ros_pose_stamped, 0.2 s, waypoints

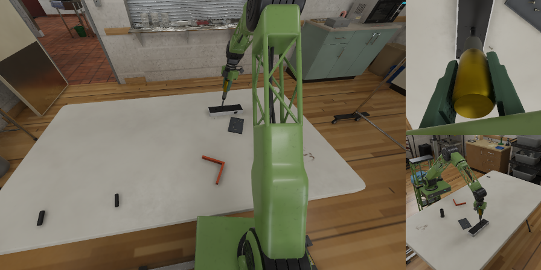R 937 74 191, -6 11 -99, -84 -54 -1, 34. Base. Head 2 48. Camera 19 197 747, 67 2 -74, 3 -100 0
pose: {position: {x: 0.9371, y: 0.0744, z: 0.1908}, orientation: {x: -0.876, y: 0.478, z: 0.052, w: 0.032}}
gripper: {position: 0.0339}
base: {forward: 0.0000, left: 0.0000, turn_left: 0.000}
head: {pan: 0.034, tilt: 0.836}

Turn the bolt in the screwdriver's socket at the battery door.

pose: {position: {x: 0.9380, y: 0.0754, z: 0.1908}, orientation: {x: -0.876, y: 0.478, z: 0.050, w: 0.036}}
gripper: {position: 0.0000}
